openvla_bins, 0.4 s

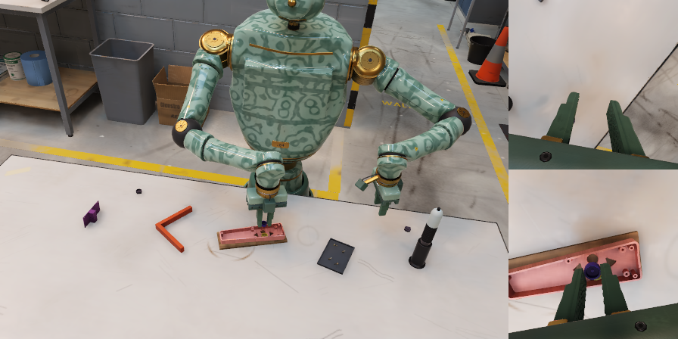R 30 157 1315, -5 80 60, 98 -7 18, 19. L 384 112 1334, 5 69 72, -11 -71 69, 35. Base. Camera 1739, 5 -79 -61

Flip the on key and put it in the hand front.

127 134 132 128 128 128 34 186 141 139 111 197 80 80 128 128 128
